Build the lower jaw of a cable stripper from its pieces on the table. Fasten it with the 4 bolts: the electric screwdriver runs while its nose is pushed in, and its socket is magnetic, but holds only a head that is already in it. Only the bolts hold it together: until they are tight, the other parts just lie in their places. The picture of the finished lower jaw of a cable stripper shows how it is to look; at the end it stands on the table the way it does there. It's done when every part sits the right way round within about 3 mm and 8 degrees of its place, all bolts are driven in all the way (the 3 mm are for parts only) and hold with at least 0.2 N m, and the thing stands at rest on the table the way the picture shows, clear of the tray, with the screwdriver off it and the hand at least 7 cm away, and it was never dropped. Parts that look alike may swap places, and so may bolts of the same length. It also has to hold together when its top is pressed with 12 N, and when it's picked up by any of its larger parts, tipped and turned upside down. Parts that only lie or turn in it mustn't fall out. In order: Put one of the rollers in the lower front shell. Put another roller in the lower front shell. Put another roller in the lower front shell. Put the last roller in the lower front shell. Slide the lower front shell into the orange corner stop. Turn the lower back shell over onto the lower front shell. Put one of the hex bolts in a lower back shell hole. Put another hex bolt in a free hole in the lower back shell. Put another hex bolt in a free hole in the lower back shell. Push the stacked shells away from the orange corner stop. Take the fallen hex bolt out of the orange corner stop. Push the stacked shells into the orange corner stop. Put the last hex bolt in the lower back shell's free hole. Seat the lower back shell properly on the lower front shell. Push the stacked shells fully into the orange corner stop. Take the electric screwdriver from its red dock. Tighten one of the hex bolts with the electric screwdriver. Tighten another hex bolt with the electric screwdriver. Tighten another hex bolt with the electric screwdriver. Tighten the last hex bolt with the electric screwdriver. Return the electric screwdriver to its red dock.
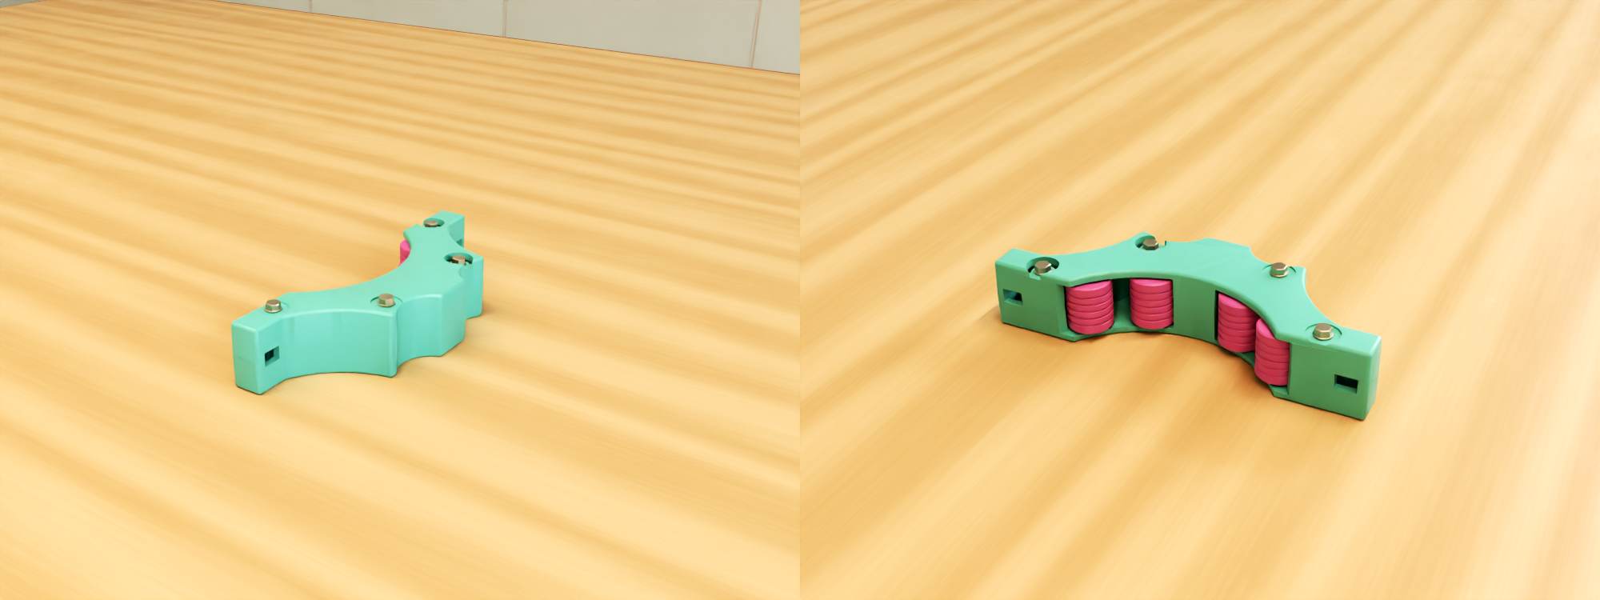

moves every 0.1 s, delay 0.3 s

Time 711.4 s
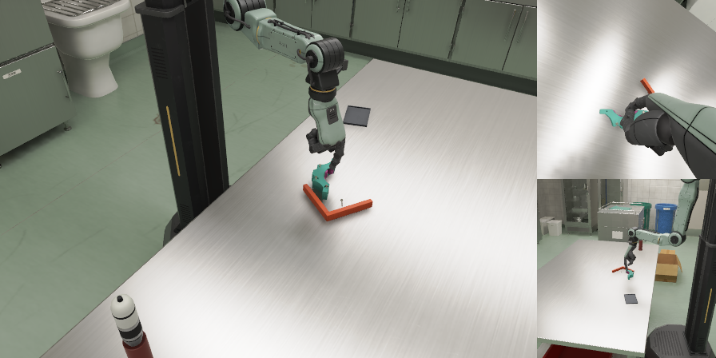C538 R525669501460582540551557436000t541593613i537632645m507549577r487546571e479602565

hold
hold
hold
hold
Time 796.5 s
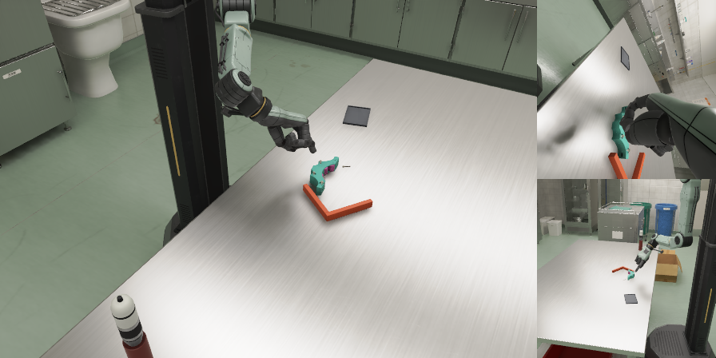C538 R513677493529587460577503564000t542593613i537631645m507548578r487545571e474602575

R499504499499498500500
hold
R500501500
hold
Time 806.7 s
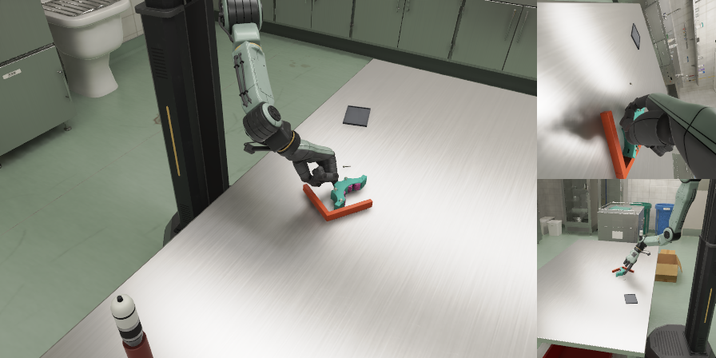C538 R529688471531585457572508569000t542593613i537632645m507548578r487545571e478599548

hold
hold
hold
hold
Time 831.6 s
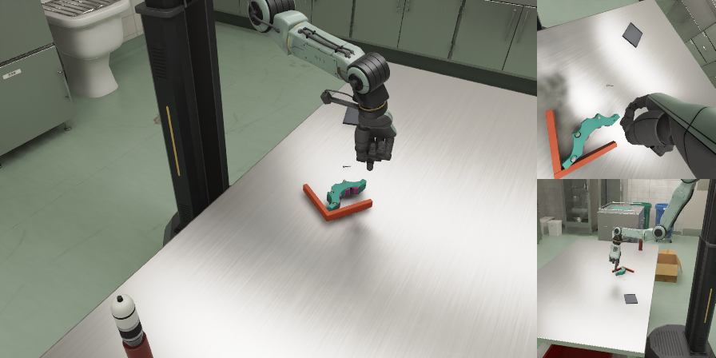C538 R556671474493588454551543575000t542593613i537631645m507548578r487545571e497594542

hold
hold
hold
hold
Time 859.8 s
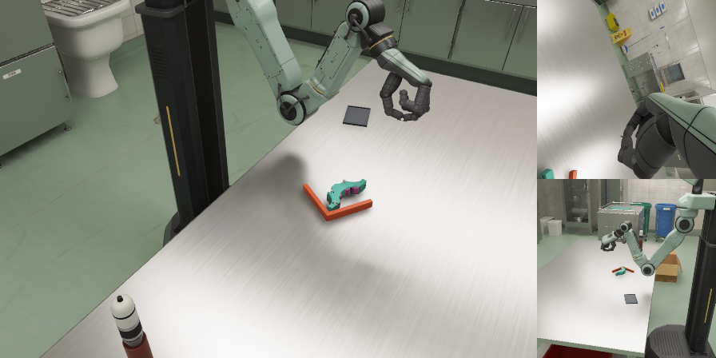C538 R575639481488587452596498472000t522548629i525563631m508553586r487549576e516661539

R505497490491485500500
R504499491491484500500
R503500492491484499500
R501499493490485498500
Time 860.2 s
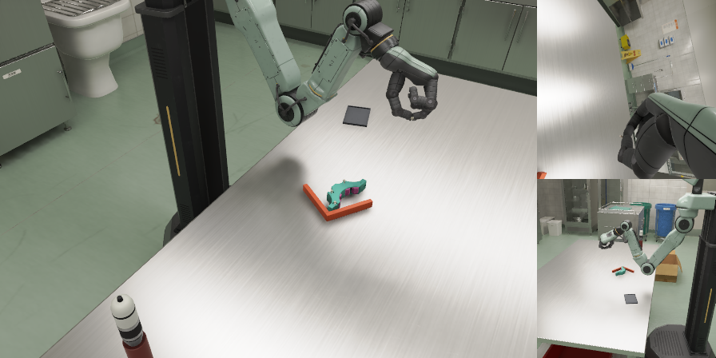C538 R579636475500579439600498497000t522548629i525563631m508553586r487549576e514661537

R500499493491485498500
R499500494491484497500
R497500494491484497500
R494501495491484497500
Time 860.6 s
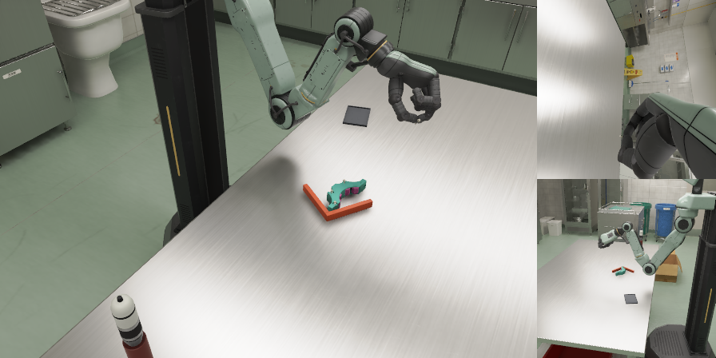C538 R581636471517569430598498521000t522548629i525563631m508553586r487549576e508664536

R493501497492484496500
R491504499492485495500
R489508501492485495500
R486514503493484494500
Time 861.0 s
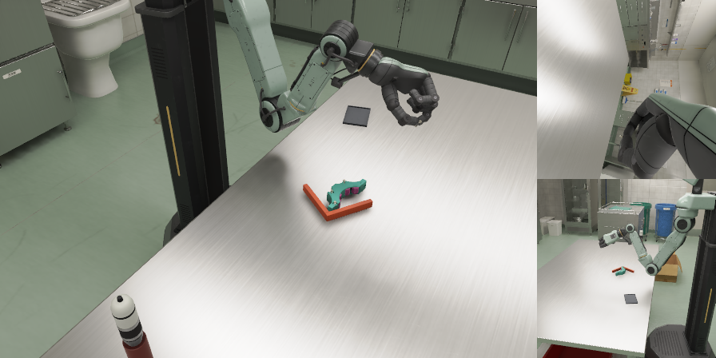C538 R580635469537558428589498545000t522548629i525563631m508553586r487549576e500666536

R483522506493485494500
R481532508494486494500
R480539509495486495500
R479544510495488496500
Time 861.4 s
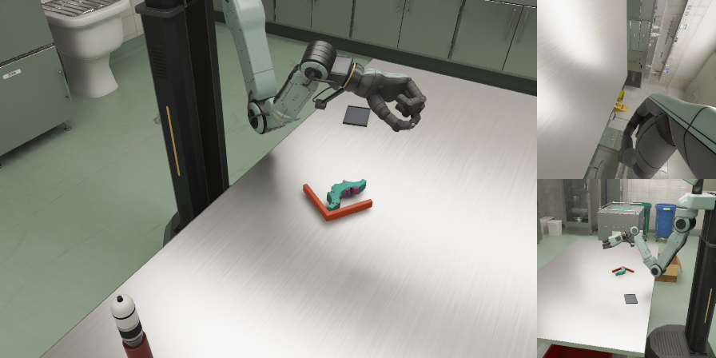C538 R575639470559546433576497565000t522548629i525563631m508553586r487549576e490670541

R479547512496491496500
R480547513497493496500
R481545513498494497500
R483541512499495499500
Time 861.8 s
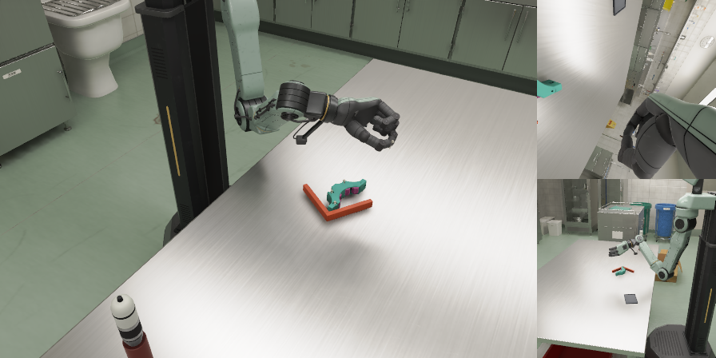C538 R567657475574535443562497579000t522548629i525563631m508553586r487549576e480675554

R487537510499496499500
R492528507
R495518503500499501500
R498510501500499501500
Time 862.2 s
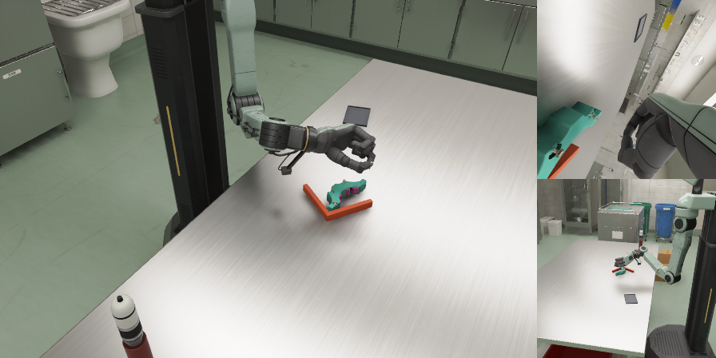C538 R559675481581530449554497584000t522548629i525563631m508553586r487549576e476676564

R499505500
hold
hold
R500500500
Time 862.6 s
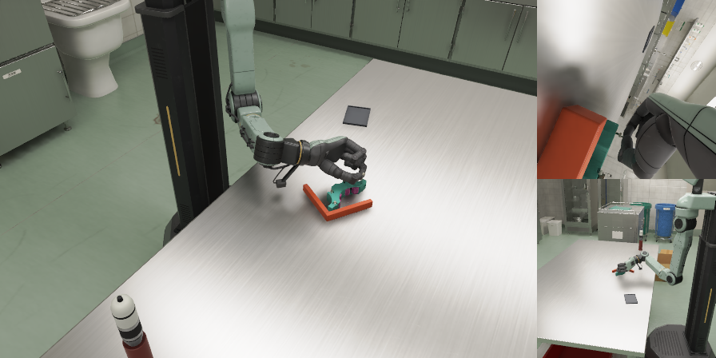C538 R557683482582529450553497585000t522548629i525563631m508553586r487549576e476677565

hold
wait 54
R500502501498499500500
R500504501495498500500
R500504501495498499500
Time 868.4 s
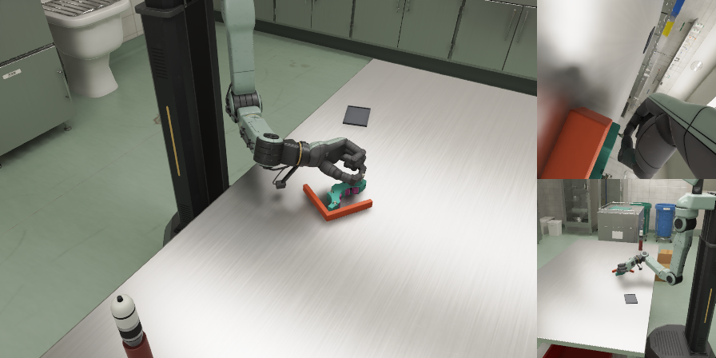C538 R557683482582529450553497585000t522548629i525563631m508553586r487549576e476677565

hold
hold
hold
hold
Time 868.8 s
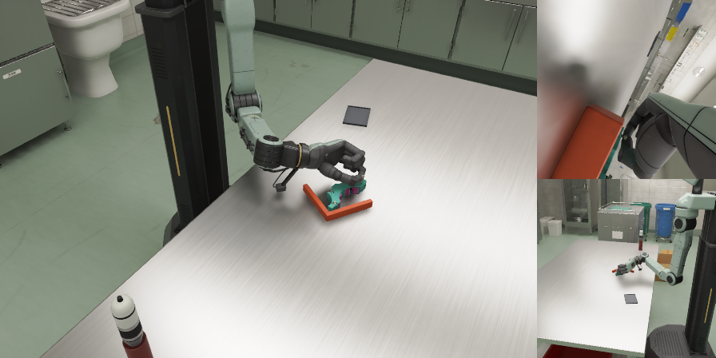C538 R557684482583526451551502586000t522548629i525563631m508553586r487549576e475677566

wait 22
Ri500499499
R500500500501499501500
R500500499503498501500
hold
hold
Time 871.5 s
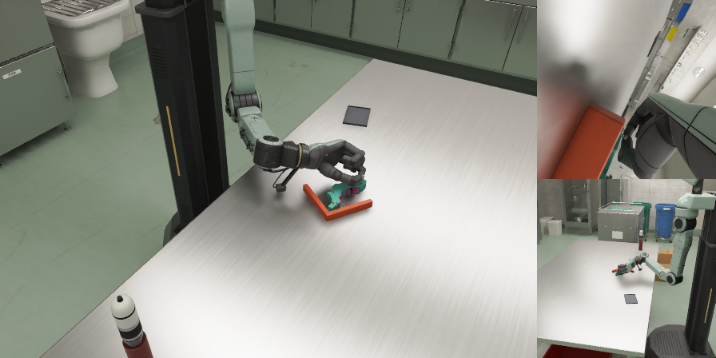C538 R557684483583527451550501587000t522548629i525563631m508553586r487549576e476677565

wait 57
R500501500
R500502500
hold
hold
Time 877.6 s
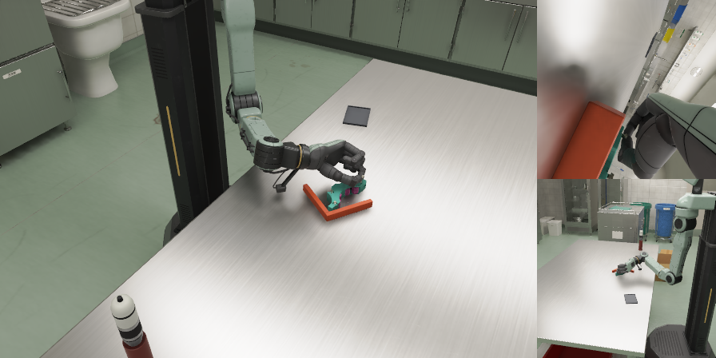C538 R557684482584528453549500587000t522548629i525563631m508553586r487549576e476676564

hold
hold
hold
hold
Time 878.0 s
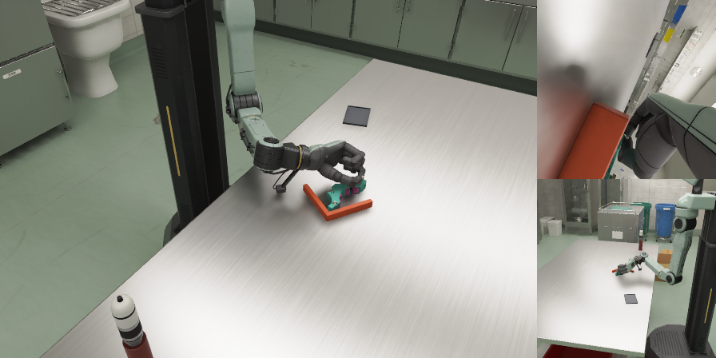C538 R557685482584528453549500587000t522548629i525563631m508553587r487549576e476676564

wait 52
R501499500500501501500
R501498500501502501500
hold
hold
hold
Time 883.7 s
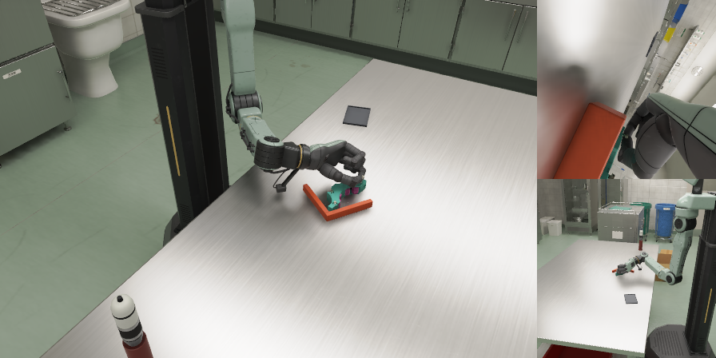C538 R557684482583529452550500586000t522548629i525563631m508553587r487549576e476676564

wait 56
R500500500499501500500
R500501500499501499500
hold
hold
hold
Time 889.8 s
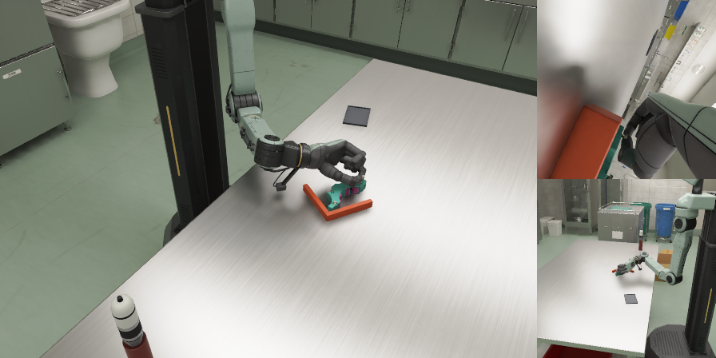C538 R557685482582528451551500586000t522548629i525563631m508553587r487549576e476677565

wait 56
R500501500
R500502500
hold
hold
hold
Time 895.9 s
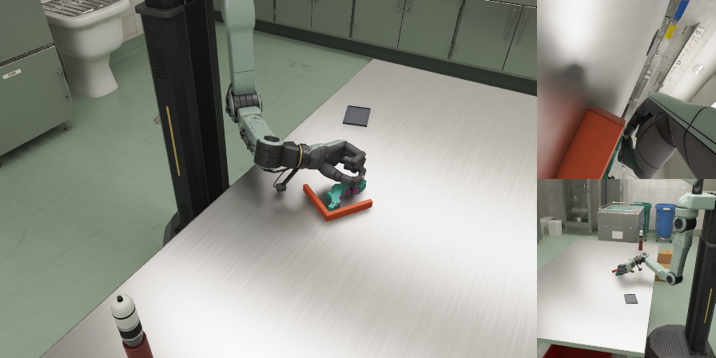C538 R557685482582528451551500586000t522548629i525563631m508553587r487549576e476677565

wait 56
Rt500499500i500501500
hold
Rt500498500i500502500
Rt500496500i499505500m500500501r500500501
Rt500493500i499508500m500500502r500499502
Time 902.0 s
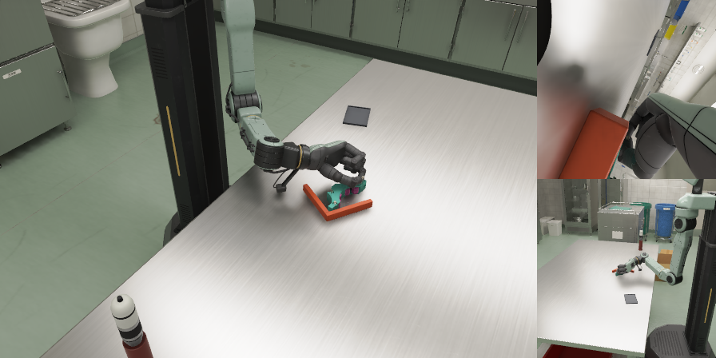C538 R557685482582528451551500586000t522547629i525563631m508553587r487549576e476677565

Rt500490500i499510500m499500502r500499503
Rt500489500i499511500
Rt500489500i498511500m500500501
Rt500490500i498511500
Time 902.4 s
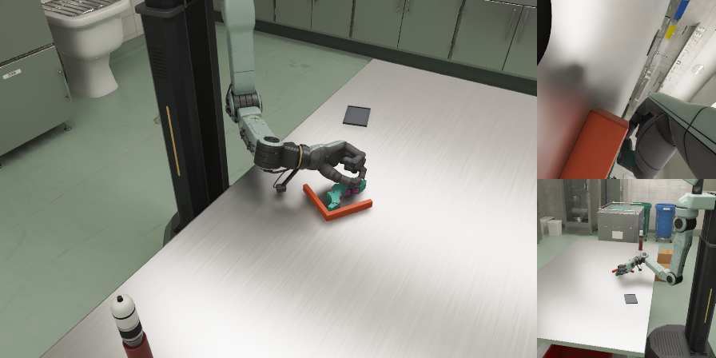C538 R557685482582528451551500586001t522541629i524570631m508553588r487549578e476677565

Rt500490502i499509500
Rt500495500
Ri500503500
hold
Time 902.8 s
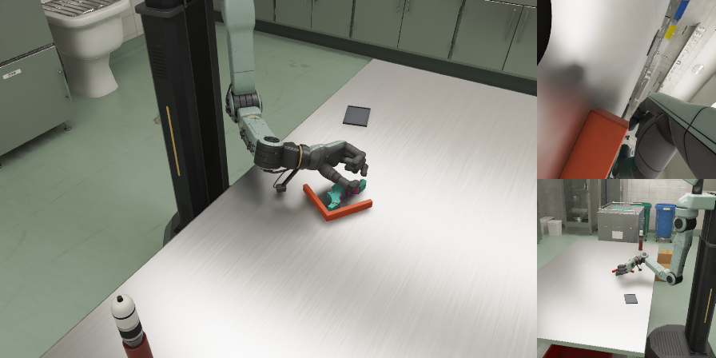C538 R557685482582528451551500586022t522527629i522585631m508553589r487548580e476677565

hold
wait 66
R500497500
R500493500
R500488500
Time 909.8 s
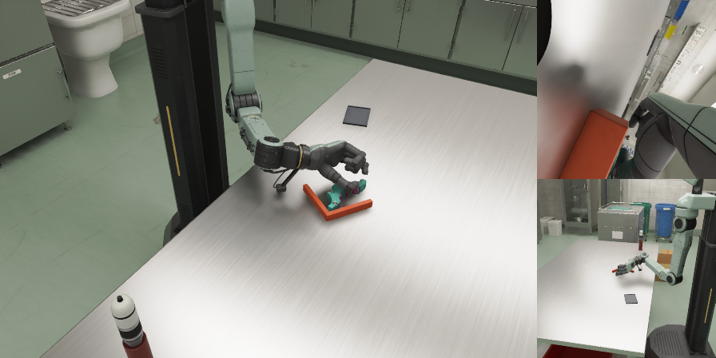C538 R557685482582528451551500586028t522524629i522589631m508553589r487548580e476677565

R500485500
R500486500
R500489500
R501494500
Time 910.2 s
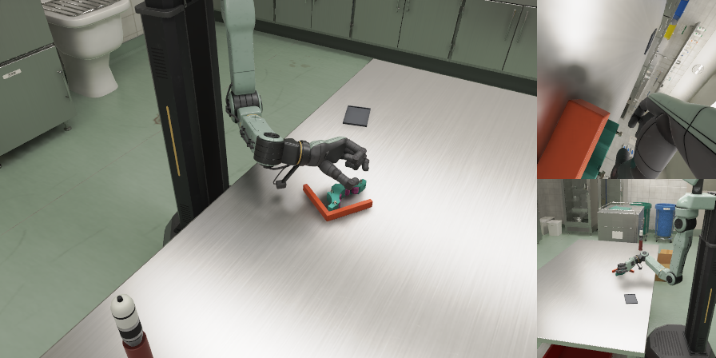C538 R557680482582528451551500586028t522524629i522589631m508553589r487548580e476676564

hold
hold
hold
hold
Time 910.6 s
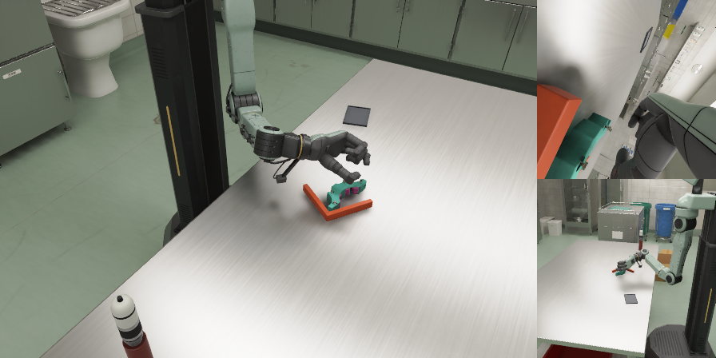C538 R557677482582528451551500586028t522524629i522589631m508553589r487548580e476676564

hold
Rt503501501
Rt521512504i502502499m499502508r500501503
Rt547534499i504505497m498509520r499504515
Rt555557484i505507496m498530535r497519532
Rt536570465i504506496m500542532r497534538
Rt516559464i504502498m500535519r497541528
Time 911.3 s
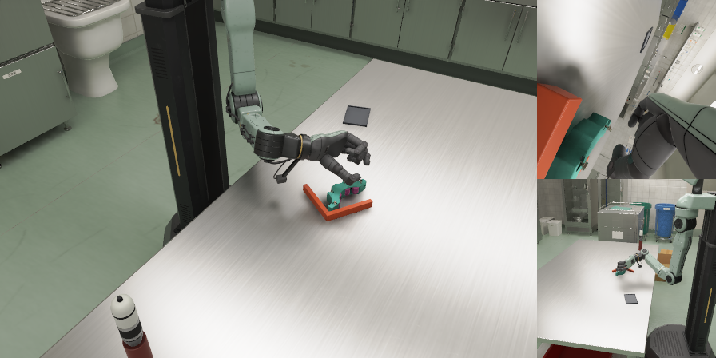C538 R557677482582528451551500586017t548537633i524591629m507555600r487549586e476676564

Rt502532476m500518507r499523512
Rt497512490m500508502r499512504
R499499500t497505496r500504501
Rt498501500
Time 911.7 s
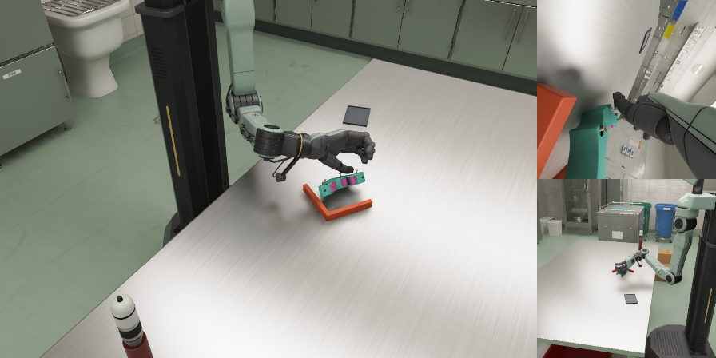C538 R558678482582529451551500586000t583610598i530597626m507598632r483590626e476676563

hold
hold
R499499499501501501500
R498498497502502503500
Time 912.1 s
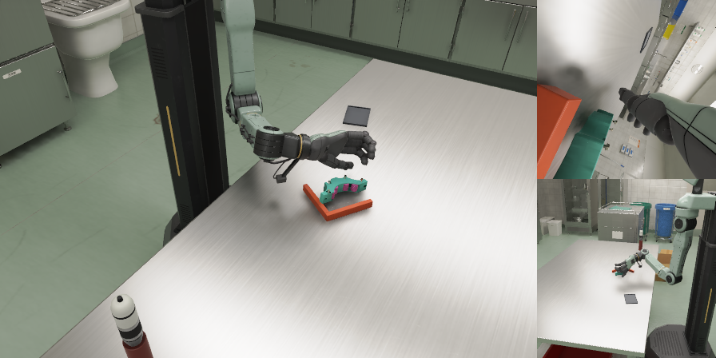C538 R557677482582528451551500586000t579614595i530597626m507601633r483594627e476676564

R498497494503504505500
R498495491505506507500
R496493488507508510500
R495491485508509511500
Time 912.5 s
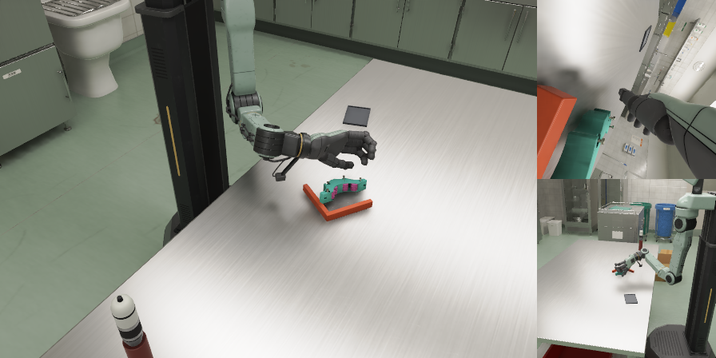C538 R557677481579533449554500584000t579614595i530597626m507601633r483594627e476676563

R494490484509510511500
R494491483510511511500
R494491484510511511500
R494492484510511511500
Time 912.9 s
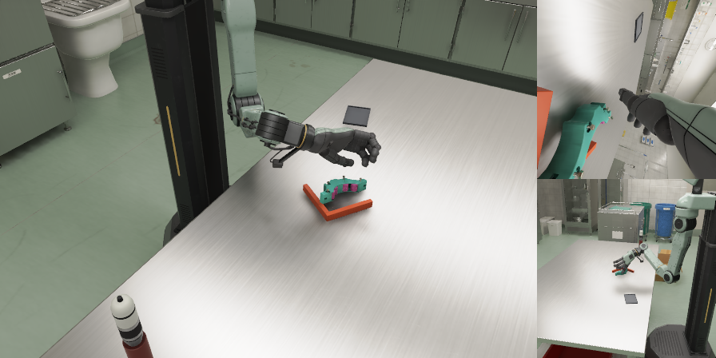C538 R554674474565551444565500576000t579614595i531597626m507601633r483594627e478675556

R493492483511511510500
R492492482511511509500
R492491482511511508500
R491491482511512508500
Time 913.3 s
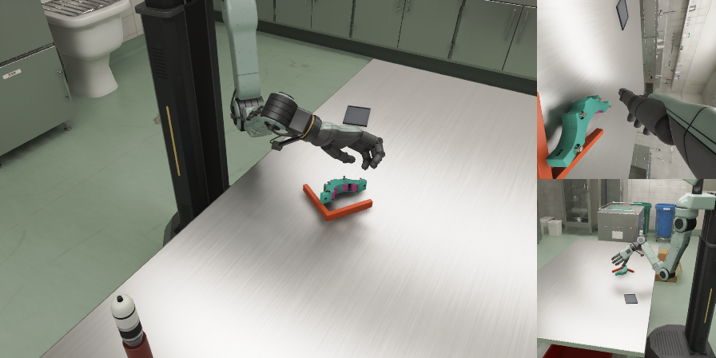C538 R550671467546569444577500564000t579614595i531597626m507601633r483594627e482673546

R490491481512512507500
R490490480512512507500
R489490480512512506500
R488490480511512505500
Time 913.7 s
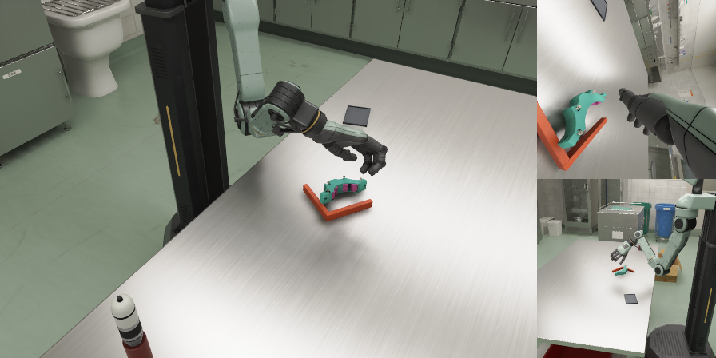C538 R545668459527583451587500549000t579614595i531597626m507601633r483594627e485668534

R487491479511513505500
R486491479512513504500
R485491479512513503500
R484491478511514503500
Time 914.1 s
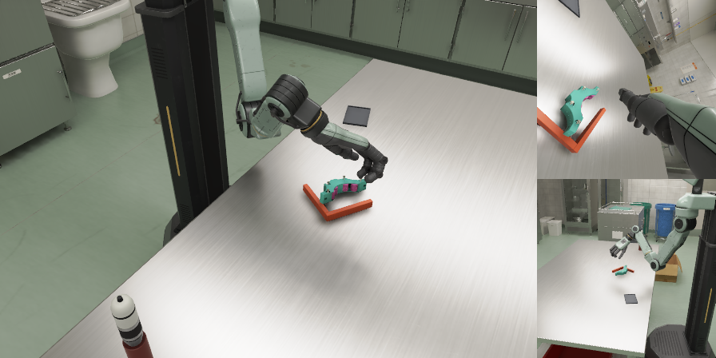C538 R540665451513591462594500534000t579614595i531597626m507601633r483594627e487664525

R483491479511514502500
R483490479510514501500
R481490479510514501500
R479490479510515501500
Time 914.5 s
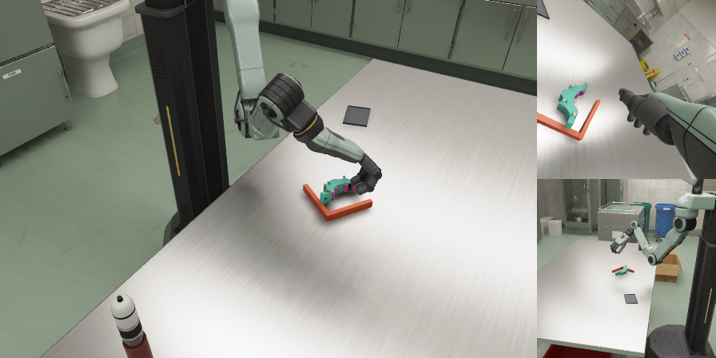C538 R532660441502598480599500511000t579614595i531597626m507601633r483594627e487655511

R478490479509515500500
R477490479508515499500
R475490479507516498500
R473490478507517498500
